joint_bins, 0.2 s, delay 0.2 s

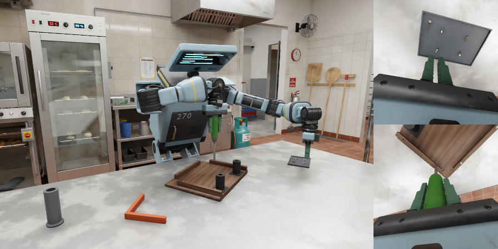R joints 122 22 -80 112 94 -100 97, 422 -48 187, 1 0 -100, -12 -99 0, 34. L joints 99 42 -64 68 71 -94 54, 620 365 49, 0 0 -100, -53 85 0, 10. Torso joints 359. Base. Camera 1323 -665 421, -87 45 -19, 46 89 -1

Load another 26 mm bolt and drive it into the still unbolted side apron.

128 128 128 128 128 128 128 55 128 128 128 128 128 128 128 23 128 128 128 128
